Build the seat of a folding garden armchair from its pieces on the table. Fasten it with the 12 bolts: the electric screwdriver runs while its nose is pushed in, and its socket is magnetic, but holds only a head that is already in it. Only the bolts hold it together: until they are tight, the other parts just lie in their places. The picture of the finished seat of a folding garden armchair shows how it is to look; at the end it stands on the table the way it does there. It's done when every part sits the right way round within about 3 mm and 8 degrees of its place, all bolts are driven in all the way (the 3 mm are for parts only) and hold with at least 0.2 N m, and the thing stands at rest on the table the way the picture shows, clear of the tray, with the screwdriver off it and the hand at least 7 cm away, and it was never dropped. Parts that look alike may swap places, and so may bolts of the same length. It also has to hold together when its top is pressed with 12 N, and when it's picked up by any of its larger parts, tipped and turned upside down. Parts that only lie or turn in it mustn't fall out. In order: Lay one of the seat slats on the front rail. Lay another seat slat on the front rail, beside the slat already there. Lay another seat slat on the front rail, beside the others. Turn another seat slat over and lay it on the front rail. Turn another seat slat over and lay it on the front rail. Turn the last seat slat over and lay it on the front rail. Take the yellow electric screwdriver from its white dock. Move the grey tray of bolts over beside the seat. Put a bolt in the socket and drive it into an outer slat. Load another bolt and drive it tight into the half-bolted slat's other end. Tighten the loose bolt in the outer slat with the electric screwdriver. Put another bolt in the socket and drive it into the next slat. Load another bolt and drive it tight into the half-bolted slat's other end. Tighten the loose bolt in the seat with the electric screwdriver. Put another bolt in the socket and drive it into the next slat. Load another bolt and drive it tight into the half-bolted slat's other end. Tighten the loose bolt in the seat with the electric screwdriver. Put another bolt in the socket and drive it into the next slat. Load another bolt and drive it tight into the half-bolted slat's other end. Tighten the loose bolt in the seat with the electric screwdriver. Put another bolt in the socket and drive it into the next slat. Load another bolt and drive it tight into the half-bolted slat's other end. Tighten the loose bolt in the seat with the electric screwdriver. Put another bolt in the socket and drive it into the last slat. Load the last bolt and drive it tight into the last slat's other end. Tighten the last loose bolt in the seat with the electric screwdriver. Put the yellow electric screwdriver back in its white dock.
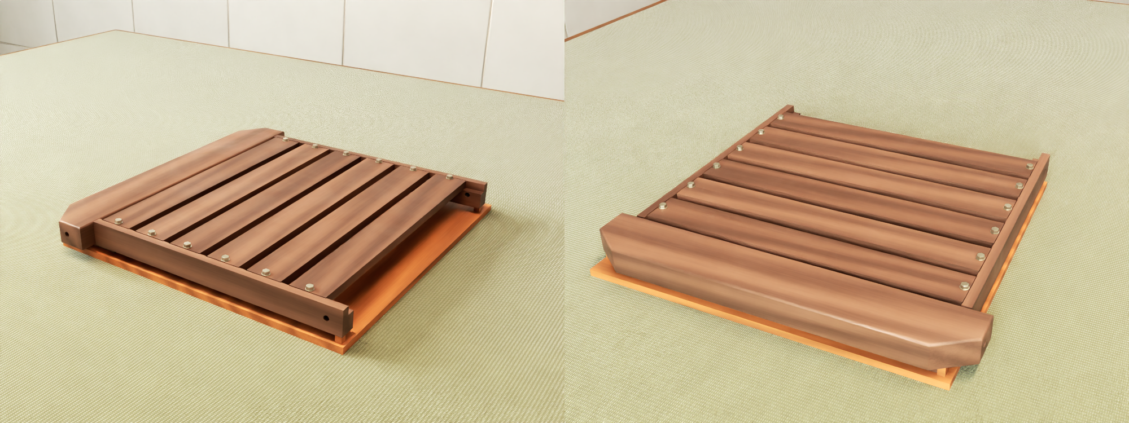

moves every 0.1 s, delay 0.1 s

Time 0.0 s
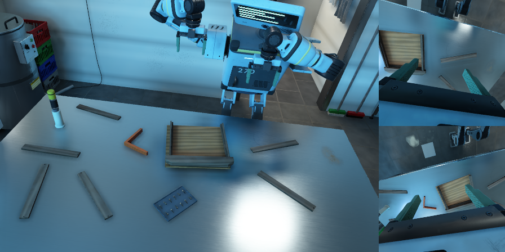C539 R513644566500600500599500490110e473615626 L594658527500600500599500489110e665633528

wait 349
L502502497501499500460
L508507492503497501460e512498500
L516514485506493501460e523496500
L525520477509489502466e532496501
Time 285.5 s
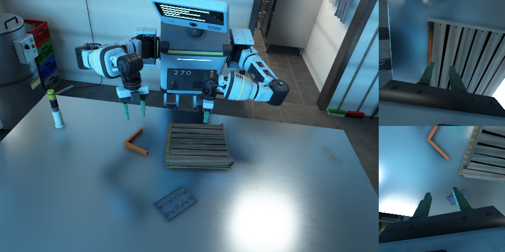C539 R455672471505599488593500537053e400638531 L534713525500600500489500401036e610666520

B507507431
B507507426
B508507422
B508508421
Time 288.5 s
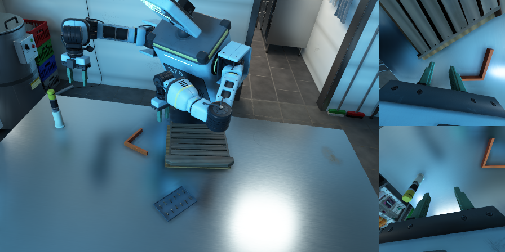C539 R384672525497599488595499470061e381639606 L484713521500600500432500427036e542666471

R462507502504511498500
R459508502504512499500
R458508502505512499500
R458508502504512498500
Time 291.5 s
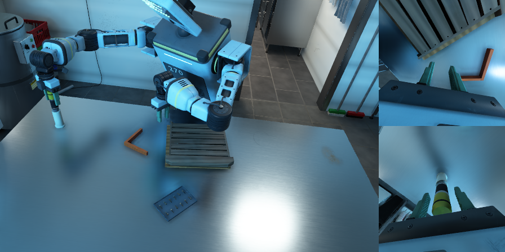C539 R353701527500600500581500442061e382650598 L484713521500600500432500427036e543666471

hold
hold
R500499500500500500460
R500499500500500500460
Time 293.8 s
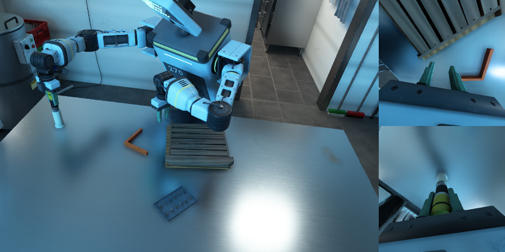C539 R353701527500600500581500442032e382651598 L484713521500600500432500427036e543666471

R500488500
R500479500
R500473500
R500467500
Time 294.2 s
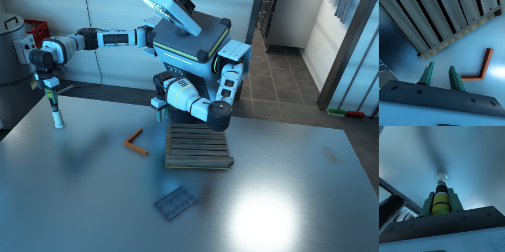C539 R353694527500600500581500442032e382647598 L484713521500600500432500427036e543665471

R500460500
R501457500
R501455500
R512459500e504479498
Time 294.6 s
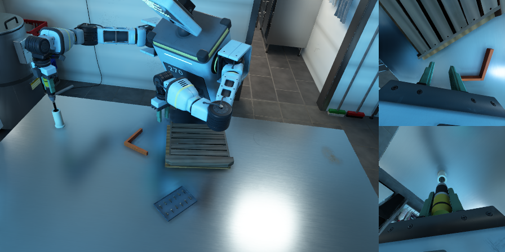C539 R353679527500600500581499442032e384639596 L484713521500600500432500427036e543665471

R529467500
R542473500
R547477500e500487507
R548477499e503480506
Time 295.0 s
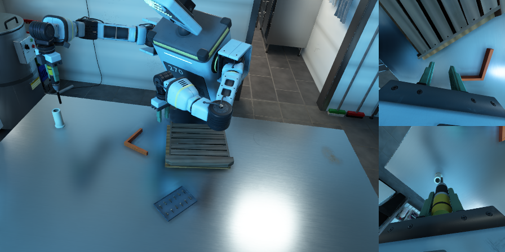C539 R366666526500600500581500442032e384633598 L484713521500600500432500427036e543665471

R548478500e505476504
R542480500
R533483499e505484500
R520491499
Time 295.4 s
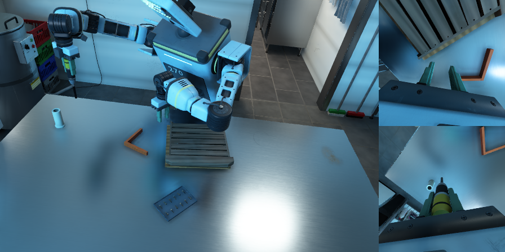C539 R385657526500600500581500442032e386625600 L484712521500600500432500427036e543666471

R509496500
hold
hold
hold
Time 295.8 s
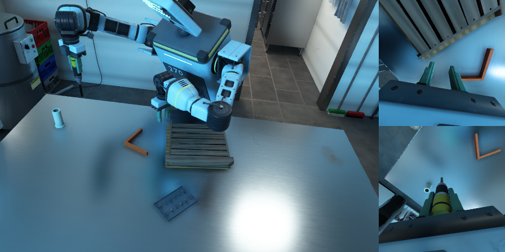C539 R388656526500600500581500442032e386624600 L484713521500600500432500427036e542666471

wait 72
L500500498500499500540
L501501489500495500540
L501502477500491500540
L501503464500485500540
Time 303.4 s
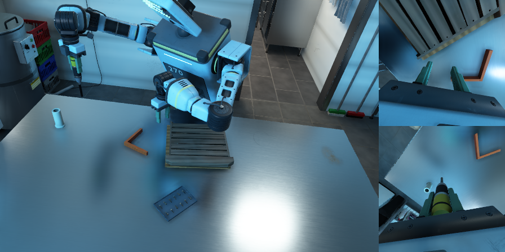C539 R388656526500600500581500442032e386624600 L484713518500600500435500424061e546666470

L501503454500481500540
L502504450500479500528
L502505449500479500500
R500499500 L502505449500479500500
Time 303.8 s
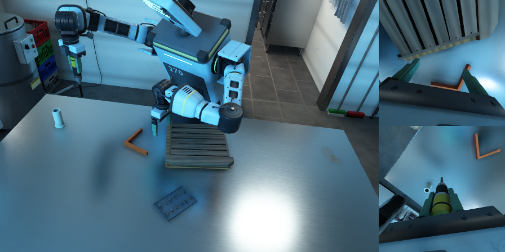C539 R388656526500600500581500442032e386624600 L485715496500600501462500407110e557666469

L503504449499479500500e517496499
L504504449499480500500
L506504449499480500500
L508504449500480500500
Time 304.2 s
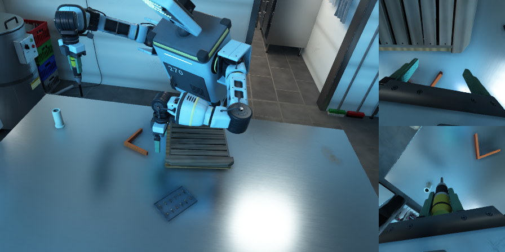C539 R388656526500600500581500442032e386624600 L486716476500600500488500401110e563665468

L509502449500480501500
L511501449499480501500
L513501450499480500500
L514500450499481500500e502494499
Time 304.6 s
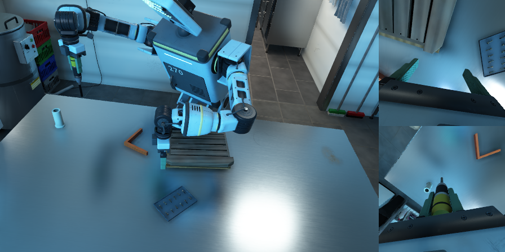C539 R388656526500600500581500442032e386624600 L490717454499600500518500402110e566664468

L515500451500481500500
L516502452500481500500
L516505454499482500500
L517510456499483500500
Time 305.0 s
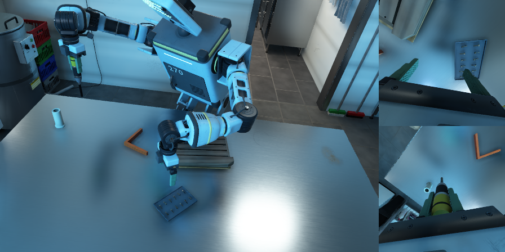C539 R388656526500600500581500442032e386624600 L497718431499600501548501412110e564663468

L517514459499484500500
L514516469499488500500
L509513480499492500500
L504508491
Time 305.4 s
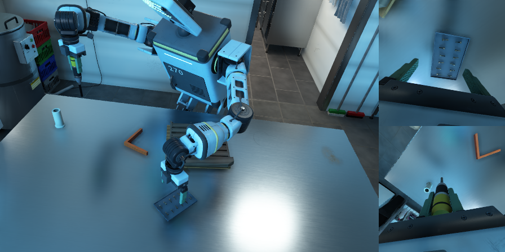C539 R388656526500600500581500442032e386624600 L503724417499600500564501423110e560665468

hold
hold
hold
hold
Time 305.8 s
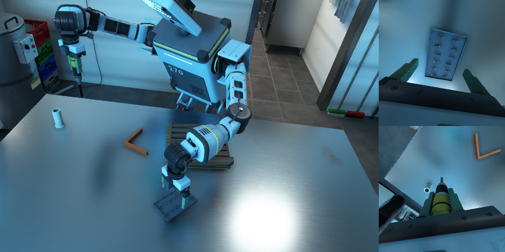C539 R388656526500600500581500442032e386624600 L503725417499600499564500423110e560665469

hold
R500499500
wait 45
L501502500
L503510500500499500500
L504517501
L503519501500499500500
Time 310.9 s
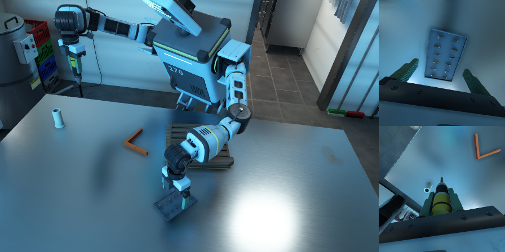C539 R388656526500600500581500442032e386624600 L504728417499600499565500424110e560667469

L502517500500499500500
L501515500
L501512500e497502500
L500506500
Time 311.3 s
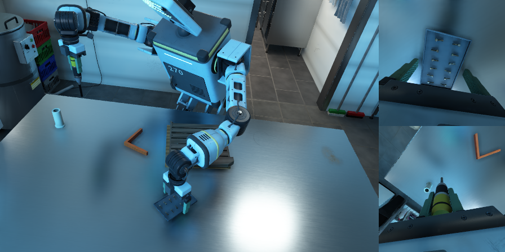C539 R388656526500600500581500442032e386624600 L504735417499600500565500424110e560669469

L500501500500500500500
L500500500
L500500500500500500465
hold
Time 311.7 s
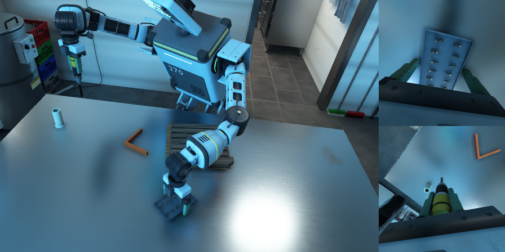C539 R388656526500600500581500442032e386624600 L504736417500600500565500424109e559669469

hold
hold
hold
hold
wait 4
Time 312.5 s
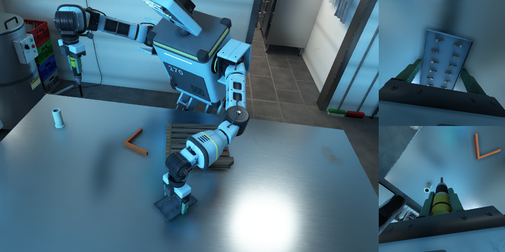C539 R388656526500600500581500442032e386624600 L504736417499600500565500424096e559669469

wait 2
L501498500
L501494500
L500488500
L499480500
L498470501
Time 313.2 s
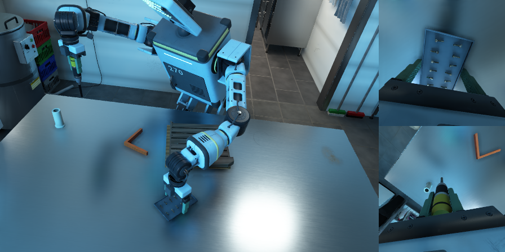C539 R388656526500600500581500442032e386624600 L504732417500600500565500424096e560668469

L498467503
L493468508
L485473519
L479476527
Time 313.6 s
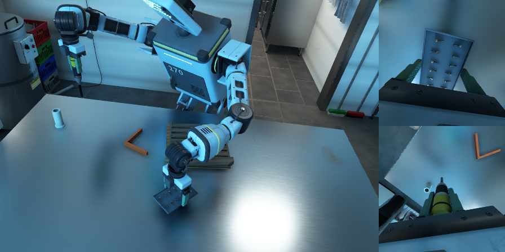C539 R388656526500600500581500442032e386624600 L502722419500600500566500424096e562664468

L478482533500501500500e500494498
L478488535
L477490536
L476491536501501500500
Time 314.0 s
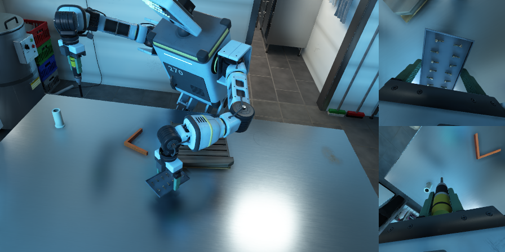C539 R388656526500600500581500442032e386624600 L493716433500600499565500424096e561663468

L476493536e490499500
L476493536500501500500
L477491536
L478491534500501501500
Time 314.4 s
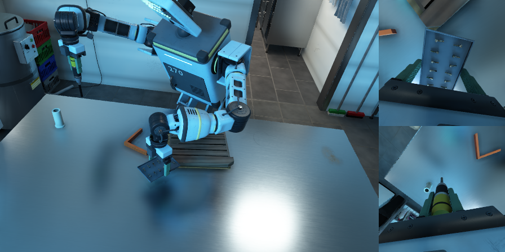C539 R388656526500600500581500442032e386624599 L482713450500600500564500423096e557663468

L482493529
L487495521e490497501
L494496510
hold
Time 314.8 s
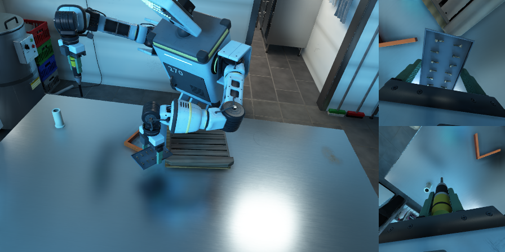C539 R388656526500600500581500442032e386624599 L476712459499600500564500423096e553663469

hold
hold
hold
hold
B499502501
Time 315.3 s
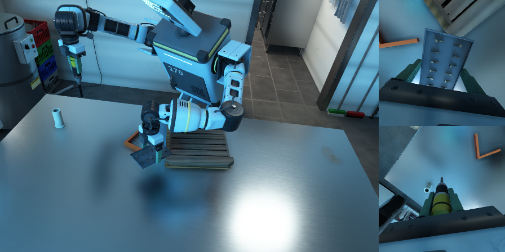C539 R388656526500600500581500442032e386624599 L476712459499600500564500423096e553663469

B496506503
B493511505
B491515507
B488519509
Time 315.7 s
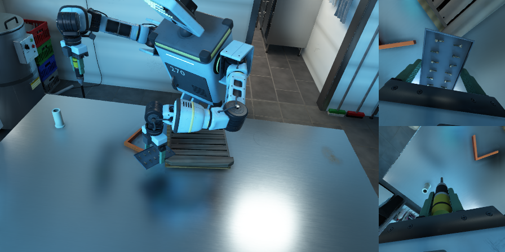C539 R395656523500600500582500443032e391624597 L485712458499600500565500424096e559663469

B486522511
B484525512
B482528514
B480531515
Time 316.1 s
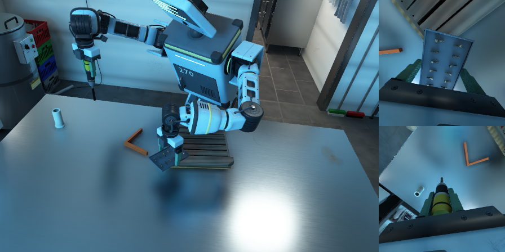C539 R412656518500600500585500447032e404624592 L503712456499600500568500427096e576663470

B478534516
B477536517
B477537518
B476537518
